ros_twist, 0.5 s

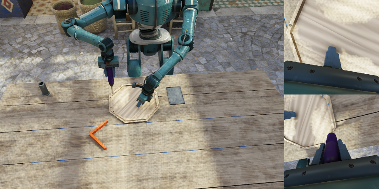R 404 -290 185, 0 0 -100, -1 -100 0, 33. L 515 -134 24, -2 -38 -93, -87 47 -17, 0. Base. Camera 1358 -194 1064, -66 6 -75, 9 100 0

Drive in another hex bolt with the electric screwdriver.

right_twist: {linear: {x: -0.002, y: 0.002, z: 0.037}, angular: {x: 0.00, y: 0.00, z: 0.00}}
right_gripper: {position: 0.000}
left_twist: {linear: {x: 0.000, y: 0.000, z: 0.000}, angular: {x: 0.00, y: 0.00, z: 0.00}}
left_gripper: {position: 0.000}
cmd_vel: {linear: {x: 0.000, y: 0.000}, angular: {z: 0.000}}
